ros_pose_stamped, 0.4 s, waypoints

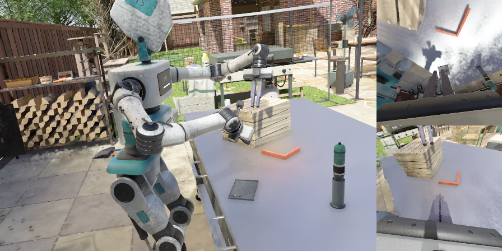R 493 -85 906, 22 75 -62, 86 -45 -25, 2. L 532 69 1024, -14 -50 -85, 97 -26 -1, 12. Base. Camera 546 -1351 1380, -22 93 -29, 97 20 -11
right_pose: {position: {x: 0.4934, y: -0.0854, z: 0.9063}, orientation: {x: -0.796, y: -0.421, z: -0.302, w: 0.315}}
right_gripper: {position: 0.0017}
left_pose: {position: {x: 0.5318, y: 0.0688, z: 1.0241}, orientation: {x: 0.763, y: 0.587, z: -0.217, w: 0.163}}
left_gripper: {position: 0.0120}
base: {forward: 0.0000, left: 0.0000, turn_left: 0.000}

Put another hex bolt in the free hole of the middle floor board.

right_pose: {position: {x: 0.5108, y: -0.0143, z: 0.9525}, orientation: {x: -0.659, y: -0.460, z: -0.460, w: 0.379}}
right_gripper: {position: 0.0000}
left_pose: {position: {x: 0.5303, y: 0.0628, z: 1.0153}, orientation: {x: 0.763, y: 0.586, z: -0.216, w: 0.166}}
